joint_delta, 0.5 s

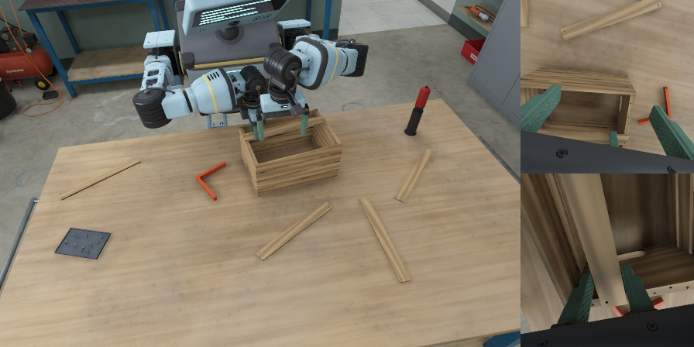R joints 126 6 -85 110 96 -94 6, 360 45 168, 0 -1 -100, 99 15 0, 37. L joints 138 21 -81 78 103 -108 60, 549 105 313, 0 0 -100, 0 -100 0, 110. Torso joints 350. Base. Camera 1275 -36 931, -68 7 -73, 14 99 -4

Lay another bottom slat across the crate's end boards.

R510500510498513492500515 L506514482508508514492460 T499
